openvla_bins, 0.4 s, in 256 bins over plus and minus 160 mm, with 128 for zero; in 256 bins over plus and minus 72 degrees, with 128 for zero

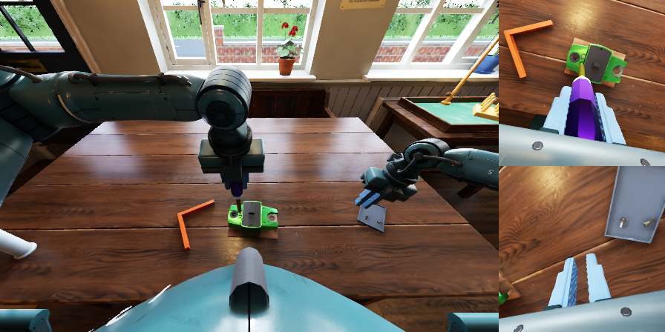R 355 115 519, -20 69 70, 94 33 -6, 14. L -30 39 380, 0 60 80, 100 -2 1, 28. Base. Head 0 43. Camera 539, 0 -73 -68

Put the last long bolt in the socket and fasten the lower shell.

162 152 145 123 155 132 32 128 128 128 128 128 128 3 128 128 128 128 128
